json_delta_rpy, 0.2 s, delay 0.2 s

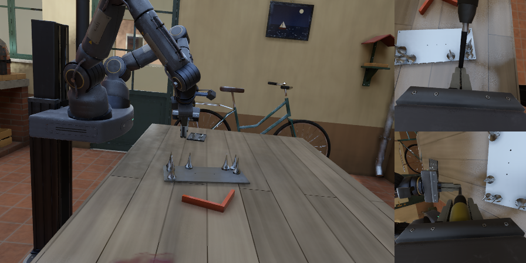R 425 -191 209, -2 71 -71, 16 -70 -70, 35. L 424 -89 121, 0 -59 -81, -100 -1 1, 1. Base. Camera 482 -1251 415, 0 97 -23, 100 2 9

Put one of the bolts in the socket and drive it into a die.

{"right": {"position": {"x": -1.0, "y": -0.2, "z": 0.8}, "grip": 0.00}, "left": {"grip": 0.00}}
